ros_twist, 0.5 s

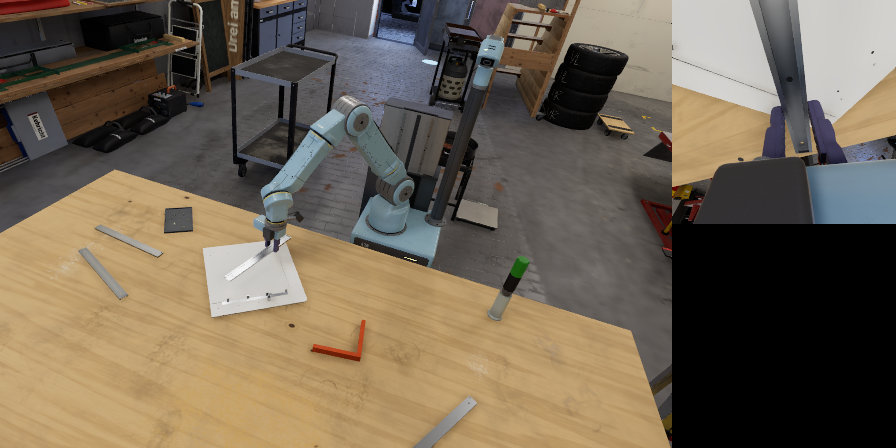R 475 -293 837, 0 0 -100, -27 -96 0, 24. Base. Camera 1409 123 1691, -79 -19 -58, -32 94 12

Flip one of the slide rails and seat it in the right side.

twist: {linear: {x: -0.005, y: -0.023, z: 0.000}, angular: {x: 0.01, y: -0.01, z: 1.26}}
gripper: {position: 0.000}
cmd_vel: {linear: {x: 0.000, y: 0.000}, angular: {z: 0.000}}
